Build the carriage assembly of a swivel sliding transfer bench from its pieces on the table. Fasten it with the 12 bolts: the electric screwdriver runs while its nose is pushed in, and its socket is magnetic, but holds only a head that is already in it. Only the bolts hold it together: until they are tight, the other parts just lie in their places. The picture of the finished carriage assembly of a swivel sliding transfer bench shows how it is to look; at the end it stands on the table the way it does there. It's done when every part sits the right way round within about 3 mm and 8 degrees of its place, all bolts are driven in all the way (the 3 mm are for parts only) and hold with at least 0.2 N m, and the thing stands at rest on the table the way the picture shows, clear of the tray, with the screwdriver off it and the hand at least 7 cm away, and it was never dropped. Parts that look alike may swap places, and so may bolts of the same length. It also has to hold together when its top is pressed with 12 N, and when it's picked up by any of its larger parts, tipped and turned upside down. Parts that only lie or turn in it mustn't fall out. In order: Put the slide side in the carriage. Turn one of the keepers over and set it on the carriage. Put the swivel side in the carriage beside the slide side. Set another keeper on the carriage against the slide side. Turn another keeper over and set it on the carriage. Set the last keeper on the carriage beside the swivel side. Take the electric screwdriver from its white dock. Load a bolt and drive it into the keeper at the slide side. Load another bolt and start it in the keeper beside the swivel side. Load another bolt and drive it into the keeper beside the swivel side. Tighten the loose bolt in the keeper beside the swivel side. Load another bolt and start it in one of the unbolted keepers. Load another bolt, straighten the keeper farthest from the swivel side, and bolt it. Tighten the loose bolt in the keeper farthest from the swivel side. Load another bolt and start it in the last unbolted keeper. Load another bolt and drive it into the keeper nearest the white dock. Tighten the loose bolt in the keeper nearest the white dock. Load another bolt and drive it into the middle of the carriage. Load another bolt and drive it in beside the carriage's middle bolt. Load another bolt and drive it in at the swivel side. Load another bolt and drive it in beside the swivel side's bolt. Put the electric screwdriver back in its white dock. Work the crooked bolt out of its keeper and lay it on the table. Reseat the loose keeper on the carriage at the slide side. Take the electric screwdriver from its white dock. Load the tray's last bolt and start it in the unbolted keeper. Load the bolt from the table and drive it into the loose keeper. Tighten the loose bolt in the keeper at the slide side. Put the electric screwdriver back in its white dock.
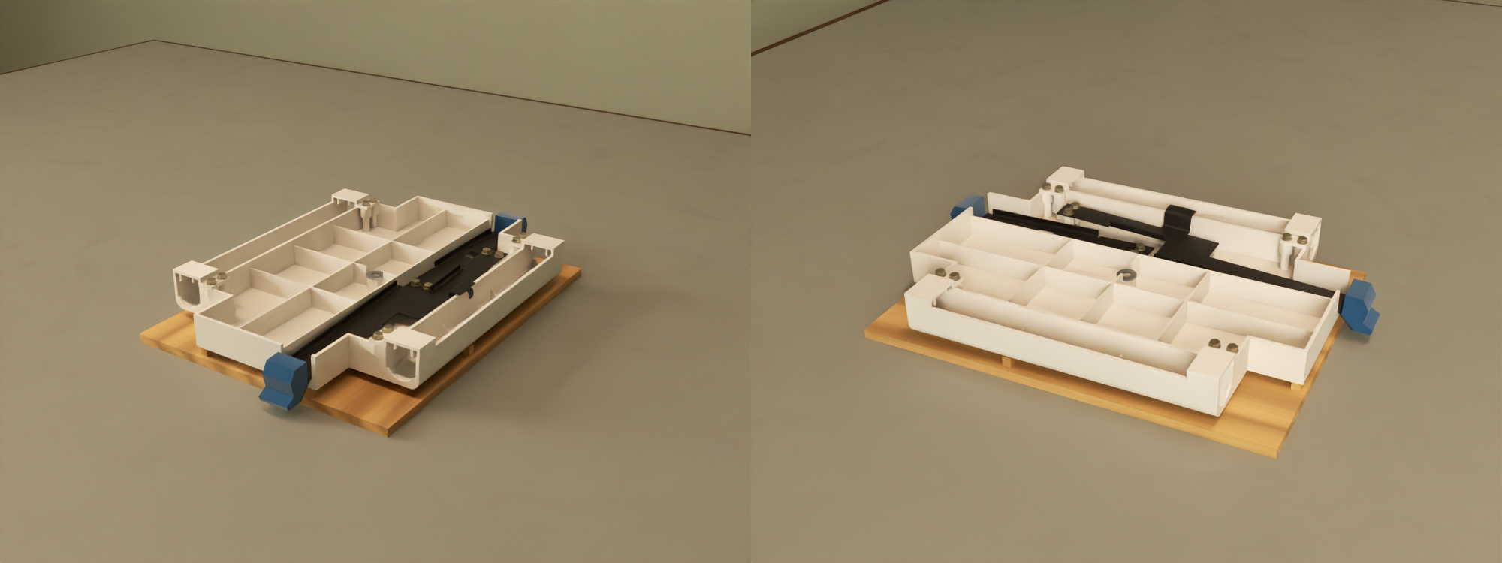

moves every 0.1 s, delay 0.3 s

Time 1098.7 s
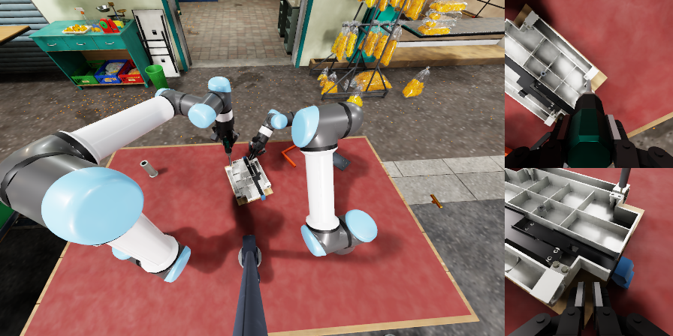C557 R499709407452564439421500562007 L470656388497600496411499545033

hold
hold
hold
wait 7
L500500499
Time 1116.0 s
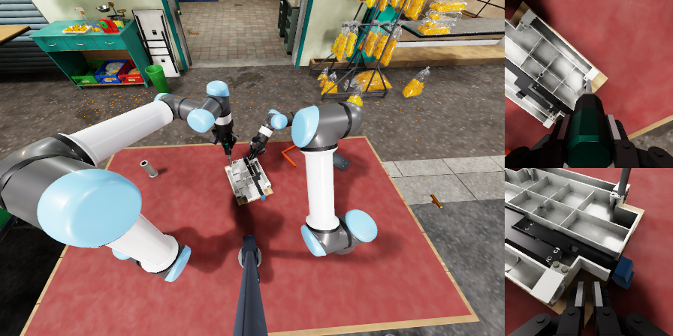C557 R499709407452564439421500562007 L468659387500600498411501545033

hold
hold
hold
hold
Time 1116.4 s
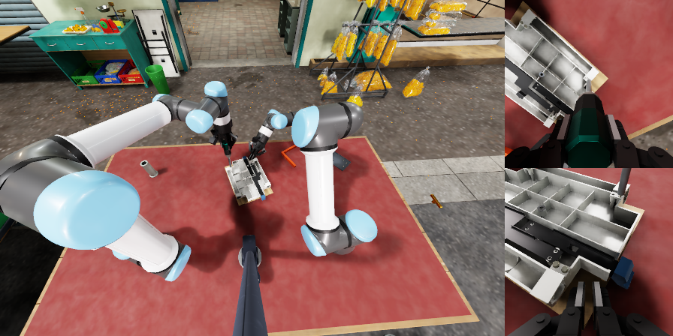C557 R499709407452564439421500562007 L468659387500600498411501545033

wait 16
L500502500
L500503500
L500503500
L500503500
L500504500
hold
hold
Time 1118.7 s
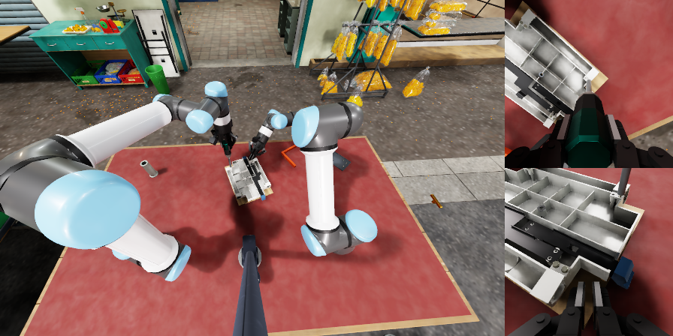C557 R499709407452564439421500562007 L468660387500600498411501545033

L500503500
hold
hold
hold
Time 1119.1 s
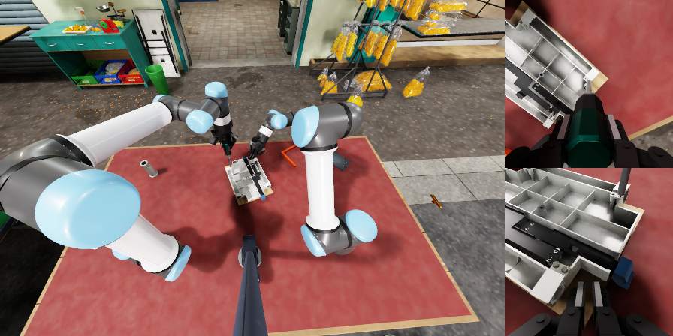C557 R499709407452564439421500562007 L468660387500600498411501545033

hold
hold
hold
L500501500
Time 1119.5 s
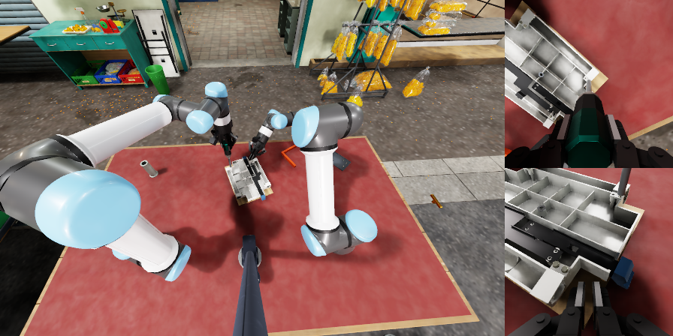C557 R499709407452564439421500562007 L468660387500600498411501545033

L500500500
L500500500
hold
hold
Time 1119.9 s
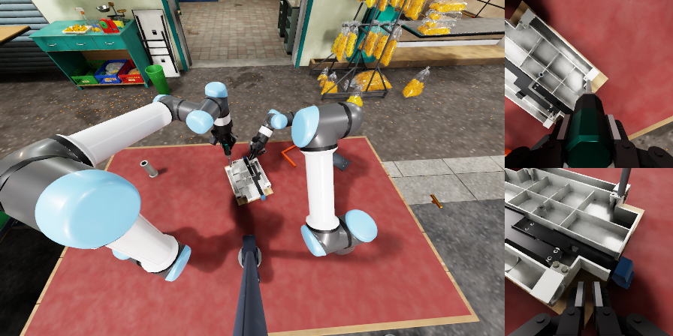C557 R499709407452564439421500562007 L468660387500600498410501545033

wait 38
L500500500
L500495500
L500488500
L500477500
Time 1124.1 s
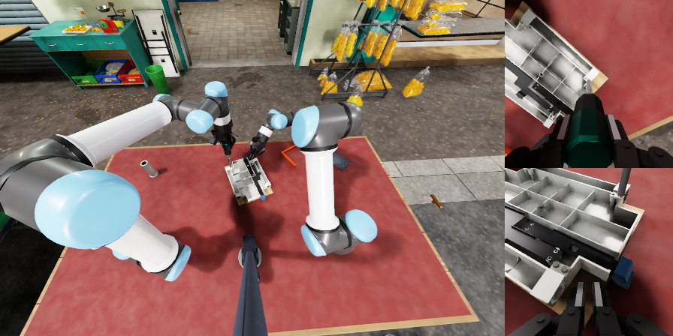C557 R499709407452564439421500562007 L468659387500600498411501545033

L501470499
R500502500 L508470499
R500501500 L517474500
R500496500 L531484500
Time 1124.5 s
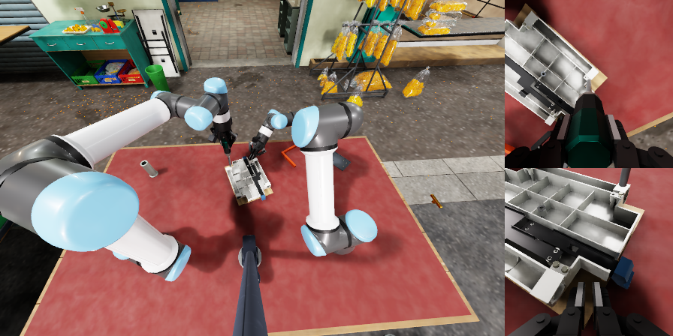C557 R499709407452564439421500562007 L468653387500600498411501545033

R500488500 L544491499
R501475500 L549494498
R503464500 L549494498
R511461500502500498500 L550494499
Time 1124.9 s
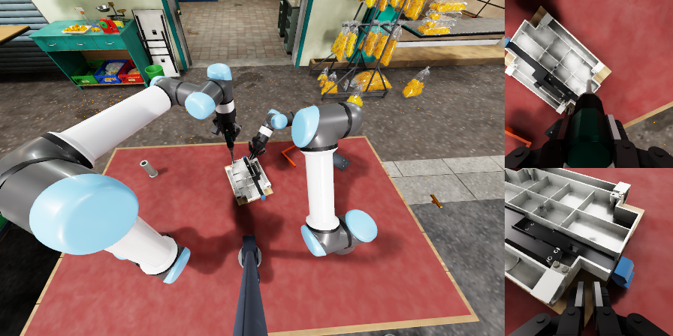C557 R499708407452564440421500562007 L478644386500600498410501545033

R521465500504500496500 L551495500
R534479499506501493500 L550495500
R545494498507501491500 L550496499
R551502499508501490500 L550496499
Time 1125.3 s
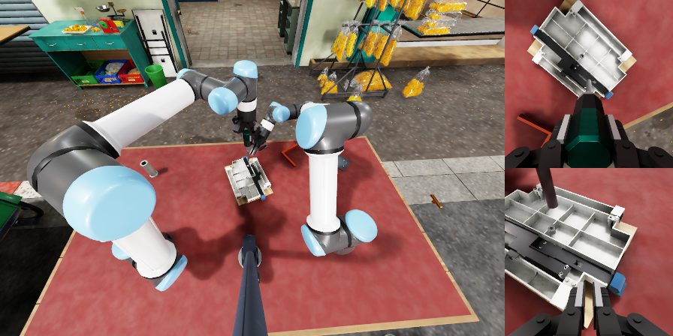C557 R504692407454567442422500562007 L503641385499600497411501545033

R552503500508502490500 L549496499
R552503500509502489500 L547495498
R552504500509501489500 L543495497
R552503500509501489500 L531496498
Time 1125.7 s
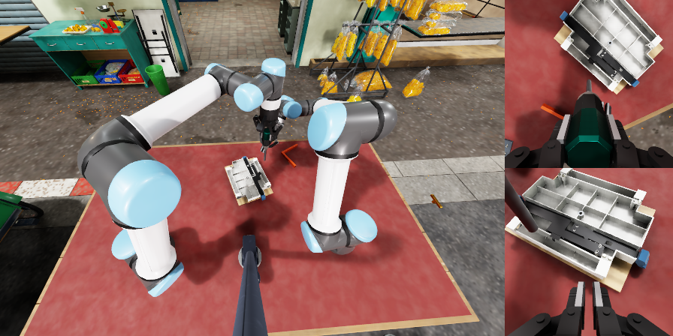C557 R522691406462578450423503564007 L522640385499600497410501545033

R553503499509501489500 L518498499
R554502500509501489500 L509498500
R554503501509501489500 L503499500
R554503501510502489500
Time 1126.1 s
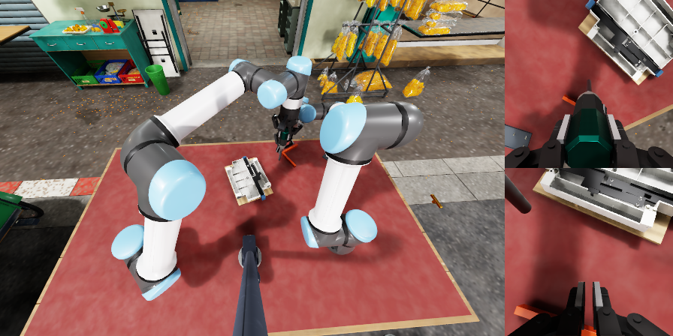C557 R545692406473588462426506567007 L538638383500600497411501545033

R553503501510502490500
R551503500509501490500
R552504500510501489500
R553504500510502489500
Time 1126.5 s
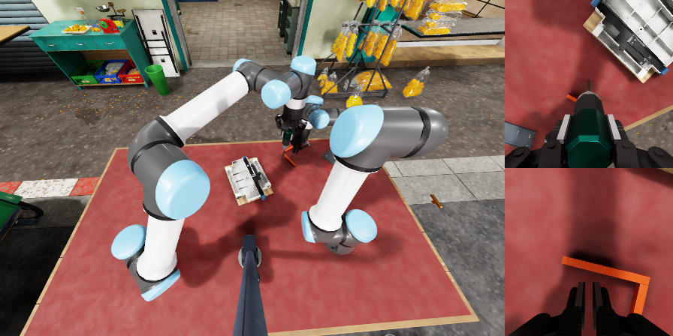C557 R568693406485596475429507570007 L540638383500600497411501545033

R552503499510502490500
R552503500510502490500
R550502501510502490500
R551503501510502490500
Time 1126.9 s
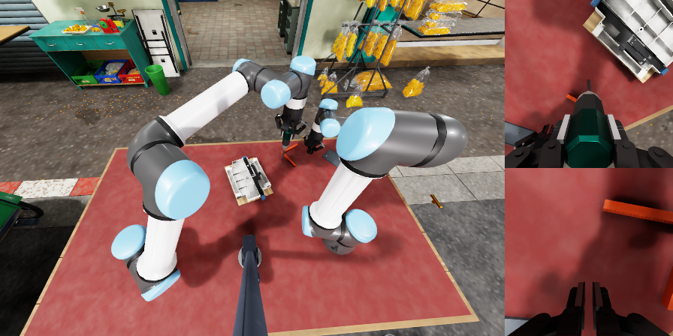C557 R592695406499599489432507573007 L540638383500600497411501545033

R551504500510502490500
R553504500510502490500
R554503499510502491500
R554504499510502491500
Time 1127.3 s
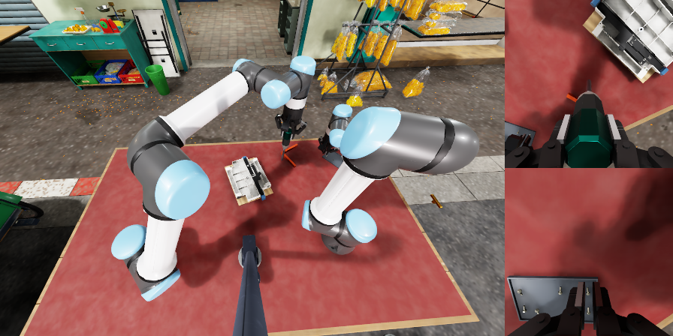C557 R614696406512599504435505576007 L540638383500600497411501545033

R550506501510502491500
R537515501508501492500
R520524501
R508524501502500497500
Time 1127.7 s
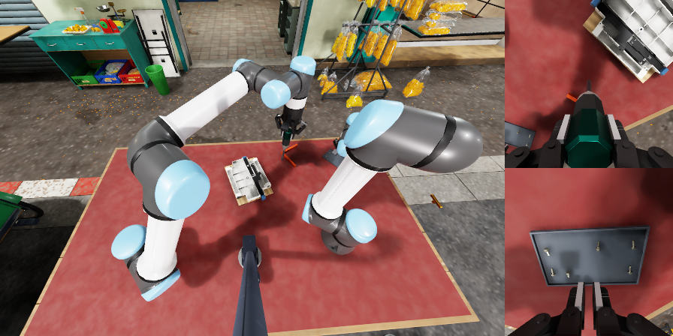C557 R640698405526595519439501579007 L540638383500600497411501545033

R502518501
R500510500
hold
hold
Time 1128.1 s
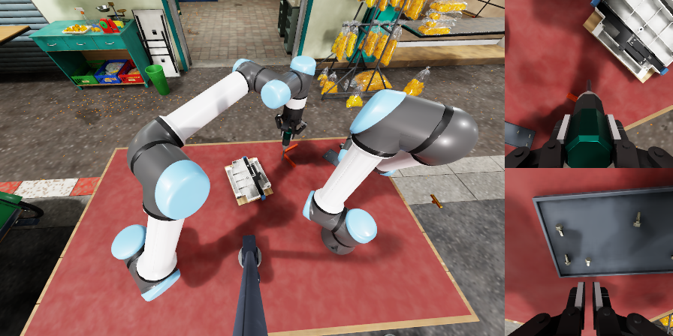C557 R645706405530593523439501579007 L540638383500600497411501545033

hold
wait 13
R499502499500501501500
R498503498500502502500
R499503499
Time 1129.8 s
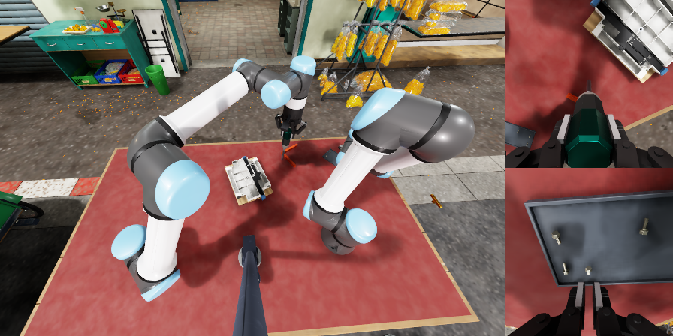C557 R645707405531592523439501579007 L540638383500600497411501545033

R500503500501500501500
R500503500
R499502500500500500500
hold
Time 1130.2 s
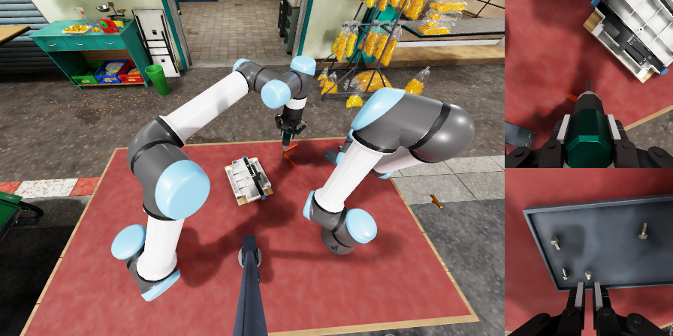C557 R645709405529593523440499580007 L540638383500600497411501545033

R500501500
hold
R500502500
hold
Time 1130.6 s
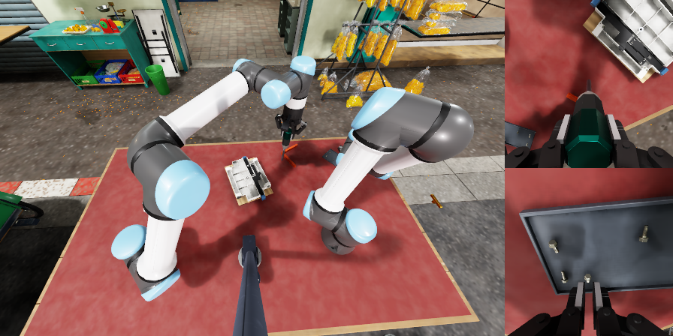C557 R644710405529593523440499580007 L540638383500600497411501545033

R500501500
R500501500
R500502500
R500502500
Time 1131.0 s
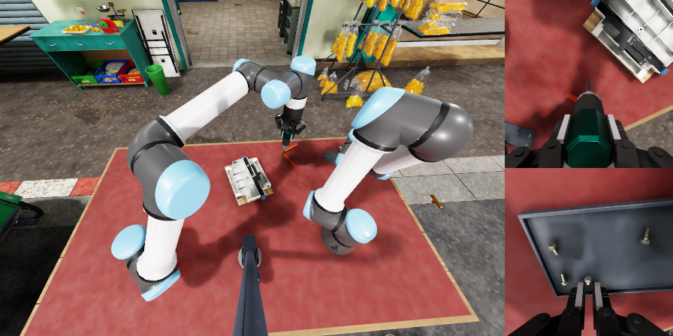C557 R644710405529593523440499580007 L540638383500600497411501545033

R500503500500500500492
hold
R500502500
hold
hold
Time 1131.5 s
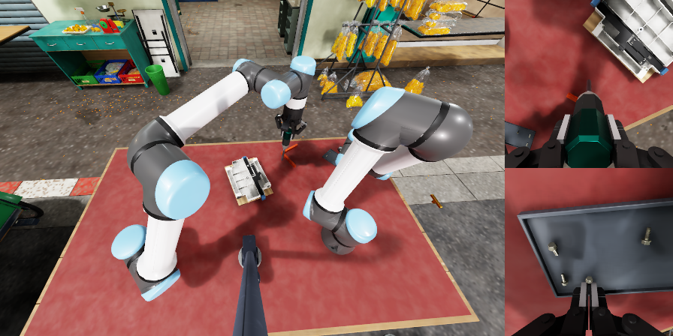C557 R644710405530593523440499580001 L540638383500600497411501545033

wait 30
R500498500
R500492500
R498480500499500500500
R495468500498499501500
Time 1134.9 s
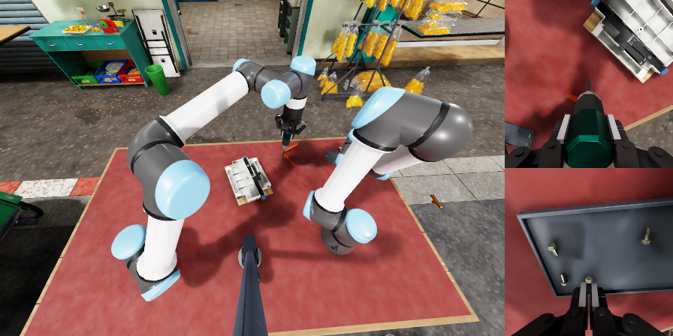C557 R644710405529593523440499580002 L540638383500600497411501545033

R485469499494498504500
R471479497489497507500
R461488495486496509500
R456494494484495510500
